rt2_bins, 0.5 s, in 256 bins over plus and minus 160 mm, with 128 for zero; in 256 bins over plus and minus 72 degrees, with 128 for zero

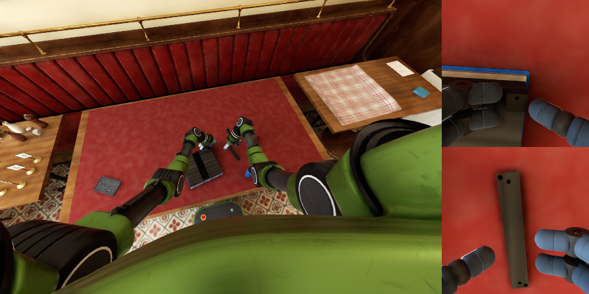R 524 -198 812, 1 -2 -100, 33 -94 2, 32, tips 0 -25 129, 12 24 131, -12 23 131. L 566 -35 794, 0 -3 -100, 19 -98 3, 21, tips 0 20 130, 12 -19 131, -12 -19 131. Base. Camera 96 -16 1737, 43 -10 -90, -23 -97 0

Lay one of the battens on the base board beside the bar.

0 127 128 128 128 128 128 191 128 128 128 128 128 128 128 128 128 128 128 128 128 128 128 211 128 128 128 128 128 128 128 128 128 128 128 128
